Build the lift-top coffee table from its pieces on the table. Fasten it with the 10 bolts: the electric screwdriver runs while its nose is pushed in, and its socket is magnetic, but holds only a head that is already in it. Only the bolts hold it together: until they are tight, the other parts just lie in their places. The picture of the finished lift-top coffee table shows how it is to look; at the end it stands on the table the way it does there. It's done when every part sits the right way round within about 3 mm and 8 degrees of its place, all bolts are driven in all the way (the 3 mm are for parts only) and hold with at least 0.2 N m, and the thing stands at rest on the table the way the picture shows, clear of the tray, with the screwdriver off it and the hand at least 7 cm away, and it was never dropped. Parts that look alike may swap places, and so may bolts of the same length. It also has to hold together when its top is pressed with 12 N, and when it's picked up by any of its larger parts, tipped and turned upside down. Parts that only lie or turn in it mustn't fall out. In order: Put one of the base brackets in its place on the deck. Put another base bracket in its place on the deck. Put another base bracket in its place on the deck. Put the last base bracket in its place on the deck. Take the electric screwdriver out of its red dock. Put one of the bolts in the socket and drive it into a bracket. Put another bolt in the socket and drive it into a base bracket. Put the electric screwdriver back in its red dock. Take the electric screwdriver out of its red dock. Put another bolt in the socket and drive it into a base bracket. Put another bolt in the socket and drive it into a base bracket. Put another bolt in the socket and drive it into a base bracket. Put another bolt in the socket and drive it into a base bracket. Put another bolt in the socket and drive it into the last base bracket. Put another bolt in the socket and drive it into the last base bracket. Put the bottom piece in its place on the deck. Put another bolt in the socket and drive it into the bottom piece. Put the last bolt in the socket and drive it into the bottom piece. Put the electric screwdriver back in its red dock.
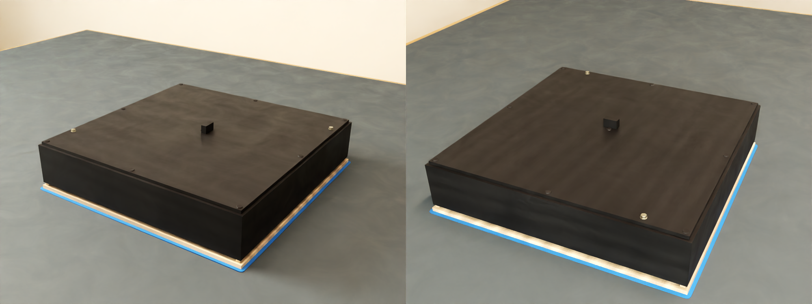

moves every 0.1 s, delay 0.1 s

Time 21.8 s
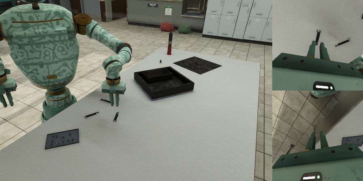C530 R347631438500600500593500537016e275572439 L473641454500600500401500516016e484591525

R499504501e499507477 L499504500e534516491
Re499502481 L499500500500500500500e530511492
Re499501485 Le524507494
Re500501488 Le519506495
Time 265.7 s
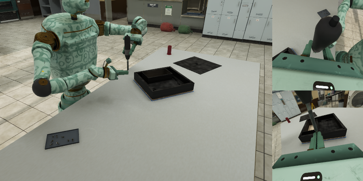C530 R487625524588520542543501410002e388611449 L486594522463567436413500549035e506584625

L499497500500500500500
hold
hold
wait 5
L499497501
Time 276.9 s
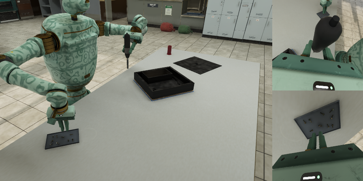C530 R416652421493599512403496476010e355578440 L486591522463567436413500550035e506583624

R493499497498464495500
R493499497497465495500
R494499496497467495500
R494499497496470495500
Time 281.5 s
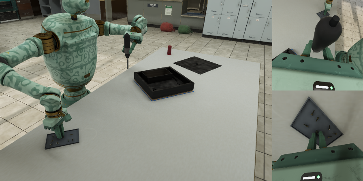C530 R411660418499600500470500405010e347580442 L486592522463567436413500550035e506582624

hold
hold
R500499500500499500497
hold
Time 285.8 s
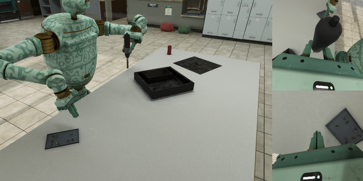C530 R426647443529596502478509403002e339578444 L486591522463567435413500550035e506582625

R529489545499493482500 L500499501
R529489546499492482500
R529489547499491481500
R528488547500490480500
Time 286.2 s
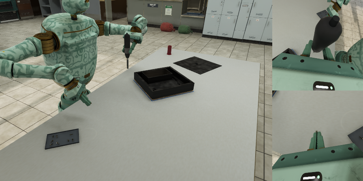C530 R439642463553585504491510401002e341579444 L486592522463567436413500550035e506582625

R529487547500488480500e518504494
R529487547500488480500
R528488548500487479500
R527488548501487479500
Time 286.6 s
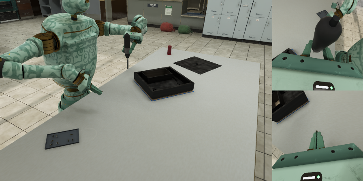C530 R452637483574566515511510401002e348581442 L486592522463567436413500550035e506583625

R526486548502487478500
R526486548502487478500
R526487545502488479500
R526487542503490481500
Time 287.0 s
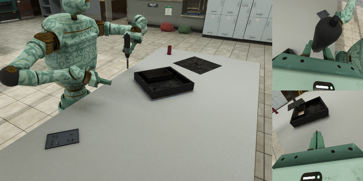C530 R464632504586539532533505406002e361591440 L486592522463567436413500550035e506582625

R527489537503492485500
R529491529502495490500
R529493523501497494500
R527495517
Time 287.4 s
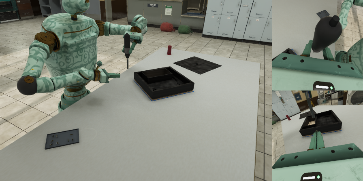C530 R475627518588522542543501410002e375605444 L486592522463567436413500550035e506583625

R524497512
R518498508
R512499506
R506499504
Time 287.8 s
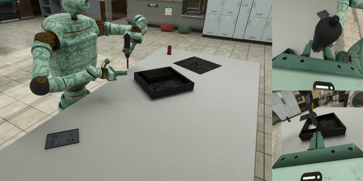C530 R486626524588520543544500410002e387607447 L486592522463567436413500550035e506583625

R503498502
hold
hold
hold
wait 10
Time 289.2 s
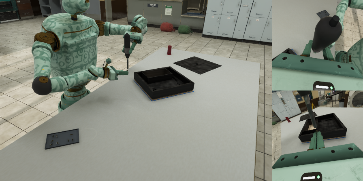C530 R487626524588520543543500410002e389607448 L486592522463567435413500550035e506583625

L499499500
L499502500
L499505500
L499504501
L499502501
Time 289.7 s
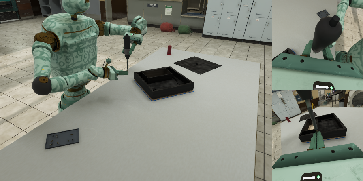C530 R487626524588520543543500410002e389607448 L486593522463567435413500550035e506583625

L499502500
hold
L500500501
hold
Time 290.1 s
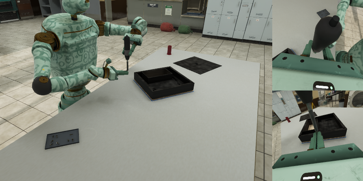C530 R487626524588520543543500410002e389607448 L486594521463567436413500550035e506584625

L499499501
L498499501
L499499500
L501498499500497500500
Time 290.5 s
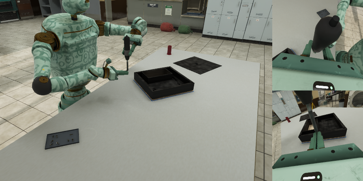C530 R487626524588520543543500410002e389607448 L485595522463567435413500550035e506585625

L501498500499490500500
L500499501499484500500
L500498501500482500500
L500498500500481500500
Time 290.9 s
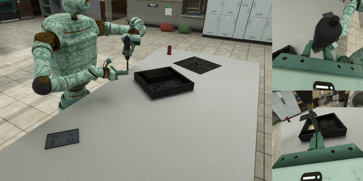C530 R487626524588520543544500410002e389607448 L486595521475567430406500533035e506584628

L501499500500481500500
L502499501500482500500
L501499501500482500500
L500499501500481500500
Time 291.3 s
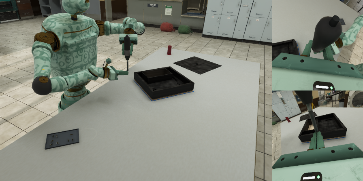C530 R487626524588520543543500410002e389607448 L487595521493567426400500509035e506580630

L500498500500481500500
L501498500500482500500
L502499501500482500500
L502499502500481500500e500490485
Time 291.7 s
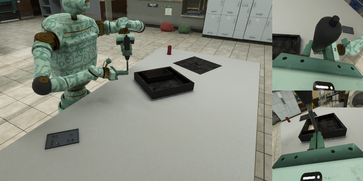C530 R487626524588520543543500410002e389607448 L488595521517567428403500477035e506574627

L500498501499481500500
L500499501500481499500
L500499500500481500500
L501499501500482500500
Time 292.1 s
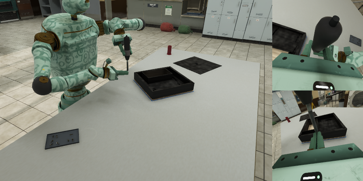C530 R487626524588520543543500410002e389607448 L488595522535567435412500453035e506569619

L501499502500482500500
L501498502500484500500
L500497501500491500500
L499497500500497500500
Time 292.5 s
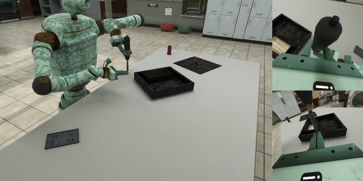C530 R487626524588520543543500410002e389607448 L489595522551567446428500431035e504560610

hold
hold
L499498501
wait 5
L499498500
hold
L499497501
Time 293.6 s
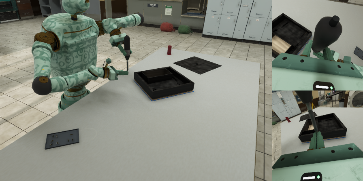C530 R487626524588520543543500410002e389607448 L489594522552567448430500429035e503558609

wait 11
L499499500
hold
L499500500
L499500500
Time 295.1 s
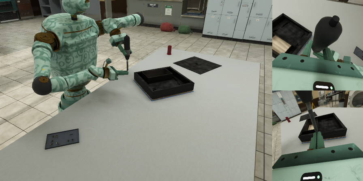C530 R487626524588520543543500410002e389607448 L489594522552567448430500429035e503558609

L500500501
hold
L499499502
L497499501
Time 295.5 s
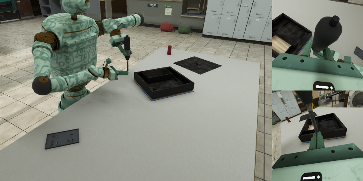C530 R487626524588520543543500410002e389607448 L489595522552567448430500429035e503559609

L498499500
L500499499
L500499500500506500500
L499499501500514500500
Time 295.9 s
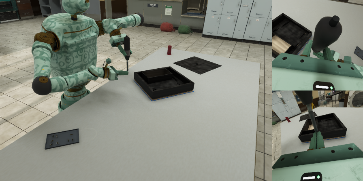C530 R487626524588520542543500410002e389607448 L489595522552568447429500430035e503559609

L498499501499517500500
L497499499500519500500
L497498498500519500500
L499499499499519500500
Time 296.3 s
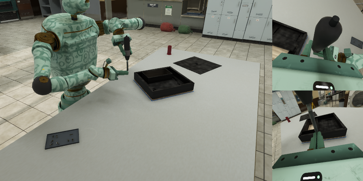C530 R487626524588520543543500410002e389607448 L489595521538567437414500448035e506567617

L499499501499519500500
L498499502500519500500
L497499501500518500500
L497498499500518500500
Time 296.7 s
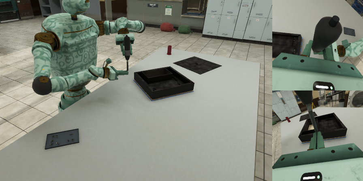C530 R487626524588520543544500410002e389607448 L488595521516567428402500479035e506575625

L498498500500519500500
L498499501499519500500
L498499502499519500500
L496498501500519500500
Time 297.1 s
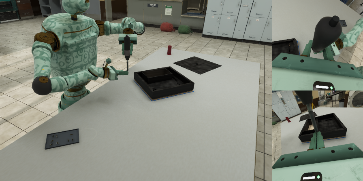C530 R487626524588520543543500410002e389607448 L487595521494567426400500507035e506579629

L497498500500519499500
L498499500500519499500
L499499501500518500500
L498499502499518500500
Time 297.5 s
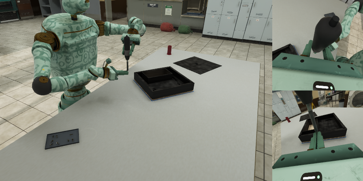C530 R487626524588520543543500410002e389607448 L486595521473567431407500536035e506582628

L497498502499513500500
L498498500500505500500
L499497500
hold
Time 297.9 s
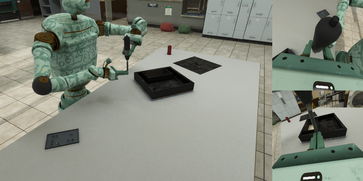C530 R487625524588520543543500410002e389607448 L485594522463567435413500550035e506584625

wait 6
L500498501
L500497501
hold
L499498500
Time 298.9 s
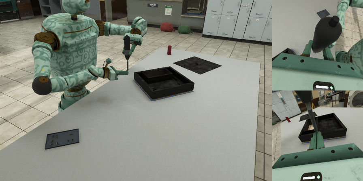C530 R487626524588520543543500410002e389607448 L486594522463567435413500549035e506584625

L499498500
hold
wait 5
L499497500
L499495500
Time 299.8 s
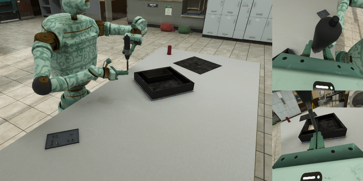C530 R487626524588520543543500410002e389607448 L486594522463567435413500549035e506584625

L499495501
L499495501
L500495501
L500496501
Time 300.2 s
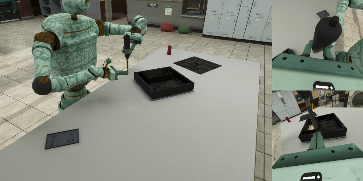C530 R487626524588520543543500410002e389607448 L486592522463567435413500549035e506583625

hold
L499498501
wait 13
L499500500
L499503500
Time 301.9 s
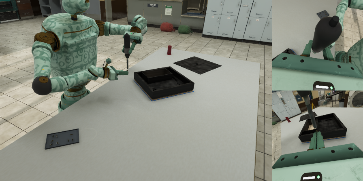C530 R487626524588520543543500410002e389607448 L486592522463567435413500549035e506582625

L500504501
L500503501
L499501500
L499501499
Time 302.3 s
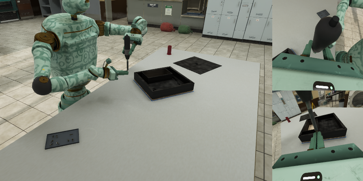C530 R487626524588520543543500410002e389607448 L486594522463567435413500549035e506584625

hold
L501500502
L500499503
L497499502
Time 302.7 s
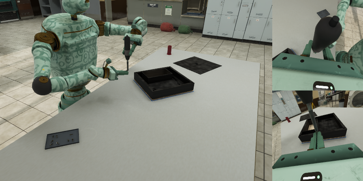C530 R487626524588520543543500410002e389607448 L486595522463567435413500549035e506584625

L497499500
L500499499
L502498499500496500500
L501498501500488500500
